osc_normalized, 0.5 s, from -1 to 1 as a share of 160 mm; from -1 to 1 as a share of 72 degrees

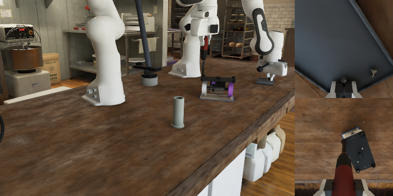R 374 -46 270, 0 0 -100, 1 100 0, 27. L 517 545 15, 0 0 -100, -89 45 0, 2. Camera 974 -1153 396, -62 72 -30, 76 65 0

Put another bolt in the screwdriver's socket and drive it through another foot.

[0.001, 0.004, 0.137, 0.000, 0.000, 0.000, 1.00, -0.043, -0.135, 0.286, -0.093, 0.000, 0.030, 0.90]
